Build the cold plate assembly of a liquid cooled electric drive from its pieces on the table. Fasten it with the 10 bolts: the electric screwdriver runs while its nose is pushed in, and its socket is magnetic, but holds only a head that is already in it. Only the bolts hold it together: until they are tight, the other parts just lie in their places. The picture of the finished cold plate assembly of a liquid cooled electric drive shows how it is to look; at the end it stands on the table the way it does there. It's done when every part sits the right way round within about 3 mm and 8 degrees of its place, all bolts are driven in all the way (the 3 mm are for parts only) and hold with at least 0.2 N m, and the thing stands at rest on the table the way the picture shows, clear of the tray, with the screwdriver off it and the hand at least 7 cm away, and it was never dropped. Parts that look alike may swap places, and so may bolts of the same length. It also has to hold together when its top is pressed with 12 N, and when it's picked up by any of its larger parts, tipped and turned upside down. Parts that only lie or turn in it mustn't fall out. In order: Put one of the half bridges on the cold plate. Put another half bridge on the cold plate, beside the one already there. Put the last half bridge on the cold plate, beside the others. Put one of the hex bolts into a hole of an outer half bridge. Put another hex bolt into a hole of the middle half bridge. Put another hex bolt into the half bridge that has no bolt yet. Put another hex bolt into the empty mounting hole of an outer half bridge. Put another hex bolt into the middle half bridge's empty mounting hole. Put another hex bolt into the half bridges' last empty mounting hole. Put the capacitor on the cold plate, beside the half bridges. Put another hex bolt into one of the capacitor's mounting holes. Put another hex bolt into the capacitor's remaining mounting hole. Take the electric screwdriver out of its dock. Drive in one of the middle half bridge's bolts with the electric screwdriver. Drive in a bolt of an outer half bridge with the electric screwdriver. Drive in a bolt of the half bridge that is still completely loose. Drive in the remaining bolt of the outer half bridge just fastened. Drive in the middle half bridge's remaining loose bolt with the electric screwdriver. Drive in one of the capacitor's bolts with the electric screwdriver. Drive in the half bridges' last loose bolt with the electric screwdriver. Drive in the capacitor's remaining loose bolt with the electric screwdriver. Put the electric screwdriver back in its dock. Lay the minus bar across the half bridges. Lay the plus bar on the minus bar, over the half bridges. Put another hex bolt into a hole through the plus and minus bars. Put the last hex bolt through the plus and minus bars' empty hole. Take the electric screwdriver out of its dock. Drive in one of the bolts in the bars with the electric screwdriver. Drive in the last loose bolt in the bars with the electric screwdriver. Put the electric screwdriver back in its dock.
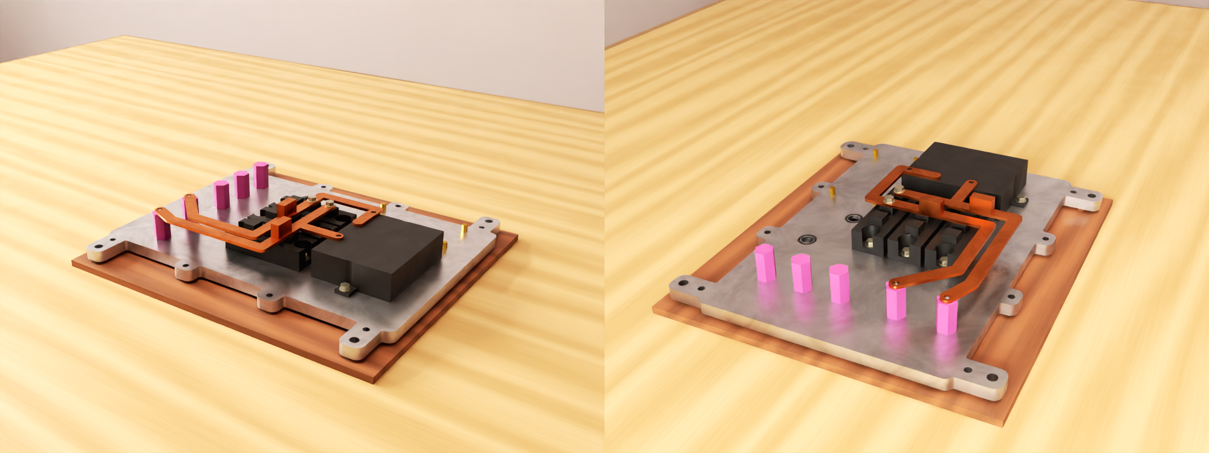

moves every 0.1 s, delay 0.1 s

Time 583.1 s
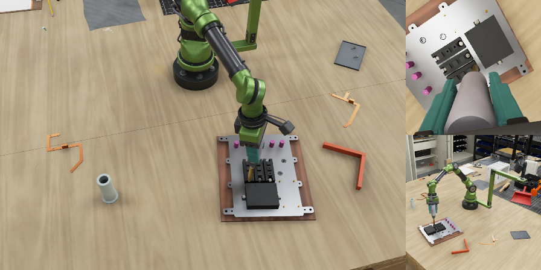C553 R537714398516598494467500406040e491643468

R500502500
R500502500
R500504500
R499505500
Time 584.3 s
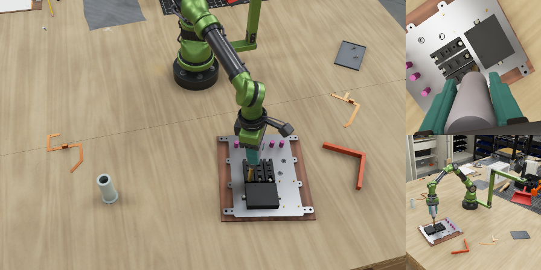C553 R537716398516598494467500406040e491643468

hold
R500504500
hold
hold
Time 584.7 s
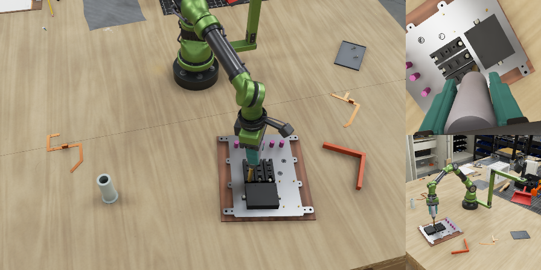C553 R537716398516598494467500406040e491643468

R500504500
R499504500
hold
R499504500
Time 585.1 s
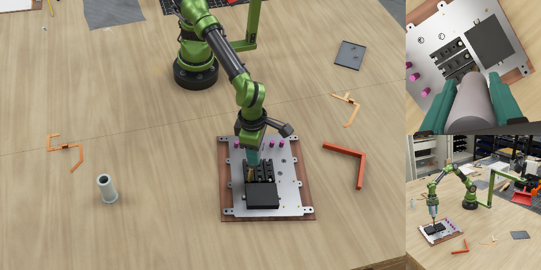C553 R537717398516598494467500406040e491643468

R500504500
hold
R500504500
hold
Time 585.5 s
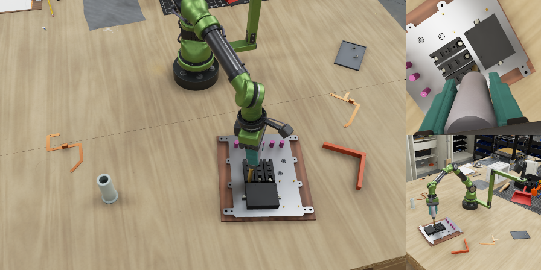C553 R537717398517598494467500406040e491643468

hold
R500504500
hold
R500504501
